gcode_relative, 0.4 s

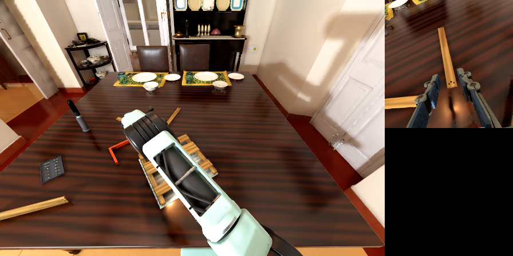R 738 340 89, 72 -26 -64, -34 -94 0, 39. Base. Camera 4 134 690, 76 -1 -66, -1 -100 0

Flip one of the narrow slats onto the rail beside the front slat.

G91 G1 X18.5 Y-3.2 Z-46.5 A0.0 B0.0 C0.0 S38.8
